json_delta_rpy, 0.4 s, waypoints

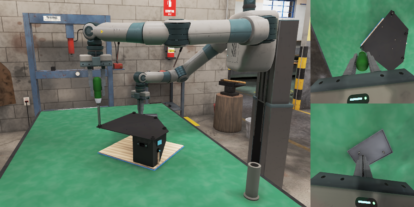R 643 -251 15, 0 0 -100, -77 63 0, 2. L 806 302 277, 0 0 -100, -97 -26 0, 36. Base. Camera 579 1355 486, -2 -97 -24, -100 2 0

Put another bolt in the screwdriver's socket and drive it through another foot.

{"right": {"position": {"x": -0.1, "y": 0.0, "z": 0.0}, "rotation": {"roll": 0.0, "pitch": -0.1, "yaw": 0.0}, "grip": 0.00}, "left": {"position": {"x": 0.1, "y": 0.1, "z": -1.6}, "grip": 0.21}, "base": {"forward": 0.0, "left": 0.1, "turn_left": 0.0}}
